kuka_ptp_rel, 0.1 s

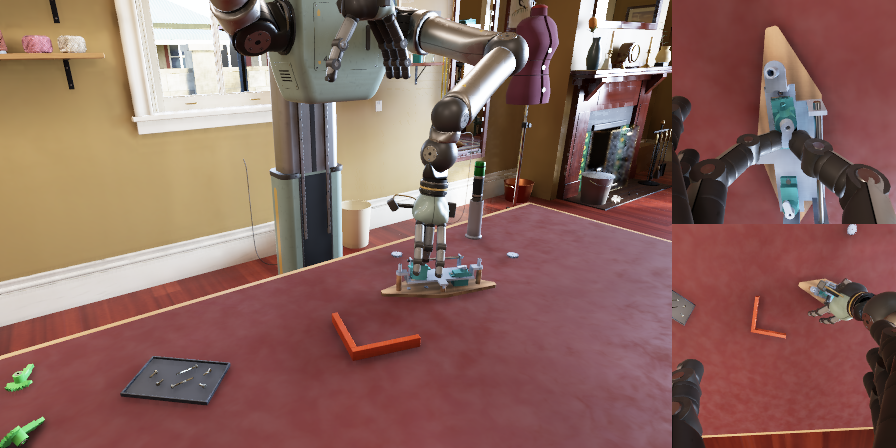R joints 135 36 -109 115 -84 36 74, 453 -175 1240, 0 0 -100, 0 100 0, 126, tips 0 -75 145, 23 74 147, 0 74 147, -23 74 147. L joints 79 9 -111 86 -58 -9 129, 477 -34 841, 2 -15 -99, -80 59 -10, 2, tips 0 12 145, 23 -78 145, 0 -8 145, -23 -77 145. Torso joints 827. Base. Camera 1123 -669 1256, -79 50 -35, 54 84 -2

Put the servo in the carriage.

L: PTP_REL {A1 0.14, A2 -2.07, A3 -0.19, A4 -2.71, A5 -1.83, A6 1.73, A7 -0.23}
L: GRIP(0.0)
